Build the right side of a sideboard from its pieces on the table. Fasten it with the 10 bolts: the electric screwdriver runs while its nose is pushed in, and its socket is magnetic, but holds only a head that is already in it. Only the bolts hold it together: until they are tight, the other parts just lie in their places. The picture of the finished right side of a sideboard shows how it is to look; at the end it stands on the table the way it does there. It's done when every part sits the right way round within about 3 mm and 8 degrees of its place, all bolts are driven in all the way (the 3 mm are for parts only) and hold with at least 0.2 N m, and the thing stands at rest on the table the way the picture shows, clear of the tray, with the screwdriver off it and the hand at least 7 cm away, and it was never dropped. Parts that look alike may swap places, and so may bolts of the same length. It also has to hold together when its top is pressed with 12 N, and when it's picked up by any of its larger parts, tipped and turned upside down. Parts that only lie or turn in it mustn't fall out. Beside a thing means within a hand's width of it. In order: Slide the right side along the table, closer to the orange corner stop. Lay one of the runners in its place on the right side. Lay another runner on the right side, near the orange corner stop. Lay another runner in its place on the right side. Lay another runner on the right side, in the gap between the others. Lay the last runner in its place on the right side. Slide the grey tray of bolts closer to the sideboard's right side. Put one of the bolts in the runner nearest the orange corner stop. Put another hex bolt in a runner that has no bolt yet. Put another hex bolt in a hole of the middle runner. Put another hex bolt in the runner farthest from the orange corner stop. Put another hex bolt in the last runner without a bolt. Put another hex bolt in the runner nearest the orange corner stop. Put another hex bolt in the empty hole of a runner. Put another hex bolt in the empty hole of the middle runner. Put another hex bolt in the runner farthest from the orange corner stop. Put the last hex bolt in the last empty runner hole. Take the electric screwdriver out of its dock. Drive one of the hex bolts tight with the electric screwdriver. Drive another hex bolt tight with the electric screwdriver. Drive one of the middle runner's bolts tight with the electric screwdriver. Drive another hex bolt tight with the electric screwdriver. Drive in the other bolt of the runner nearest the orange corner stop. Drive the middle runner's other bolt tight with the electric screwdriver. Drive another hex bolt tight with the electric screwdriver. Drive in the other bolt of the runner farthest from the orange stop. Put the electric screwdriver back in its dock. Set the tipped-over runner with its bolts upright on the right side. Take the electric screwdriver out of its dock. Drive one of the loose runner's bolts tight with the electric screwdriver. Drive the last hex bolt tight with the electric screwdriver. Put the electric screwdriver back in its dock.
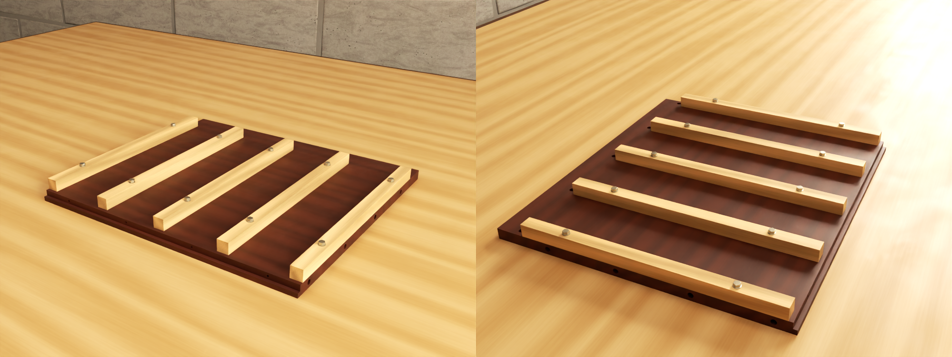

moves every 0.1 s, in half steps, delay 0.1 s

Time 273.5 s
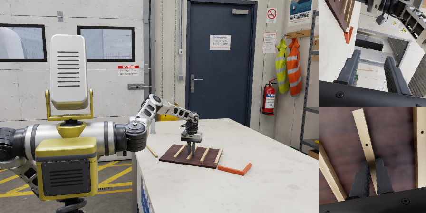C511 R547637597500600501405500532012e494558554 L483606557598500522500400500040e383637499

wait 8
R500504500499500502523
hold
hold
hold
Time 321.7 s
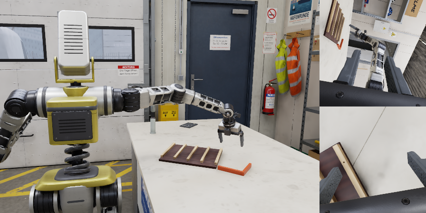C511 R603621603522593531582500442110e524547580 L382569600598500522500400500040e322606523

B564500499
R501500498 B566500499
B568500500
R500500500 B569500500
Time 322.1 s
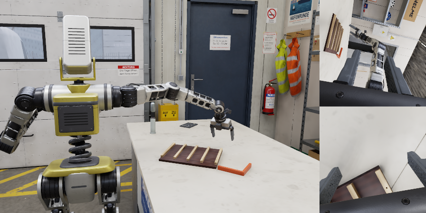C511 R597621631522593531582500442110e518547607 L376570628598500521500400500040e315606551

B571500499
R500500500 B572500499
R499500502 B573500500
B573500500
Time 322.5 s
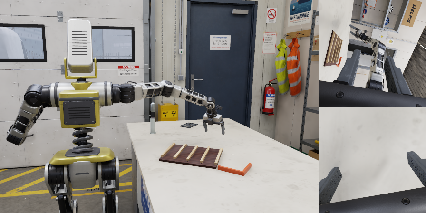C511 R590621662522593531582500442110e511547638 L369570659598500521500400500040e309606582

R500500500 B572500500
B571500499
B571500499
R501500498 B570500500
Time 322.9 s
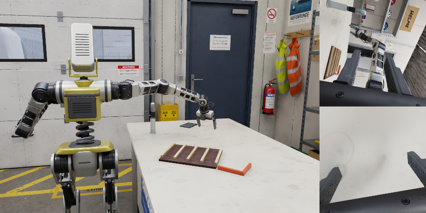C511 R583621693522593531581500442110e504547670 L363569691598500521500400500040e302606614

R500500500 B568500500
B566500499
B564500499
B562500500
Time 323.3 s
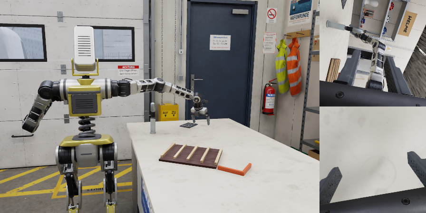C511 R577621723522593530581500442110e497547700 L356570721598500521500400500040e295606644

B559500500
B555500500
R500500500 B552500500
B548500500
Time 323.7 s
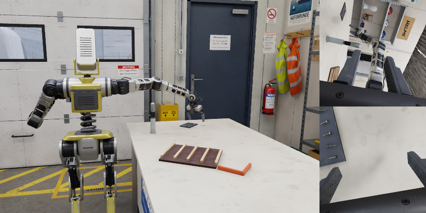C511 R572621748522593530581500442110e492547725 L351570746598500521500400500040e289606670

B544500499
B540500499
B536500500
B531500500
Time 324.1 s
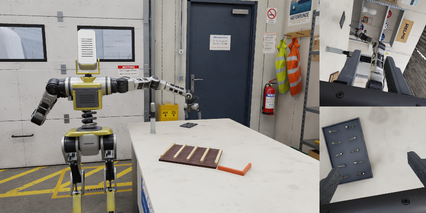C511 R568621767522593530581500442110e488547745 L347570765598500521500400500040e285606690

B527500500
B522500500
B517500500
B511500500
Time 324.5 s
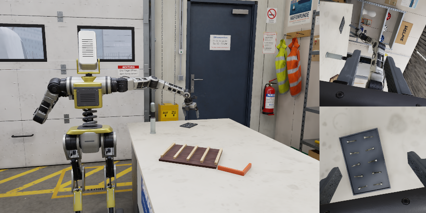C511 R565621778522593530581500442110e485547757 L344570776598500521500400500040e283606702

B506500500
hold
hold
hold
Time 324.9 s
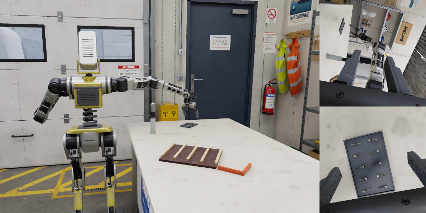C511 R565621780522593530581500442110e484547760 L344570778598500521500400500040e282606705

hold
hold
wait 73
R499504502
R496510502
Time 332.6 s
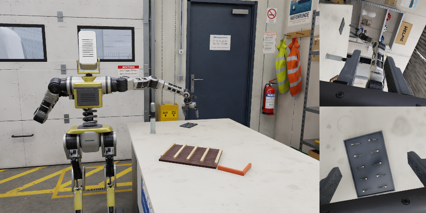C511 R565621780522593531581500442110e484547760 L344570778598500521500400500040e282606705

R493522502
R491536505500498500500
R489544507
R488548506
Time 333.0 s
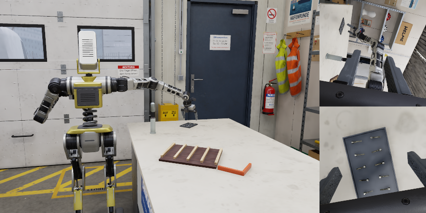C511 R563627781522593531582500442110e484549761 L344570778598500521500400500040e282606705

R489546504
R493540502
R496530502
R499522502
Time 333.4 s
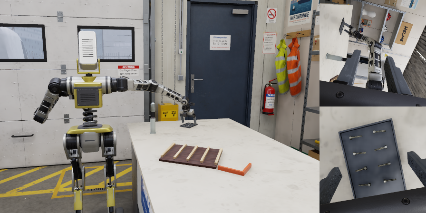C511 R561637782522593531582500443110e484555760 L344570778598500521500400500040e282606705

R500516500500498500500
R501512498
R500506500
hold
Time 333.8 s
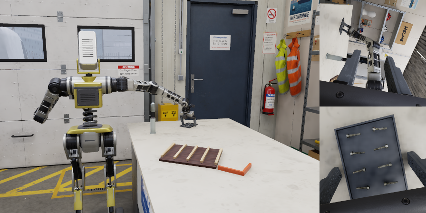C511 R561640782522593531582500443109e484557759 L344569778598500521500400500040e282606705

R499502502500500500460
R499502502500500500460
R500502500500500500460
R500502500500500500490
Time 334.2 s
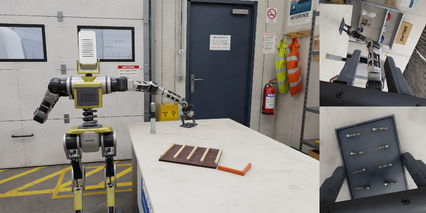C511 R561640782521593531582500443096e484558759 L344570778598500521500400500040e282606705

R500502500500500500490
R500502500500500500490
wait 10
R500500500
R500494500
R500488500
R500484500
R500484497
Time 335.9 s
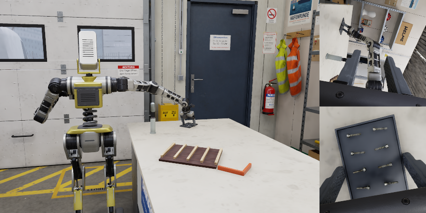C511 R561639782521593531582500443096e484557759 L344570778598500521500400500040e282606705

R499484492500502500500e500484503
R499488486
R496490479501502498500
R497492472501504498500
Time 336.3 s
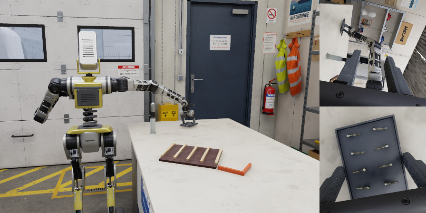C511 R561638780521593531582500443096e484555760 L344570778598500521500400500040e282606705

R496494466500504500500
R496494458500504500500
R495494449500506500500
R493494442498508499500e505482497
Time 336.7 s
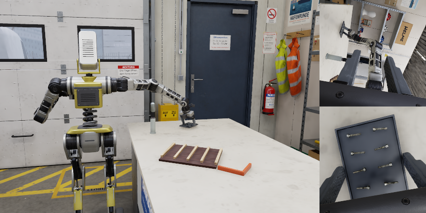C511 R560637773522593530580500440096e484552760 L344569778598500521500400500040e282606705

R492494440500508500500 Le500500500
R493494435500506500500e509486492
R493494435500506500500 Le497506503
R492492437500508500500e513486487
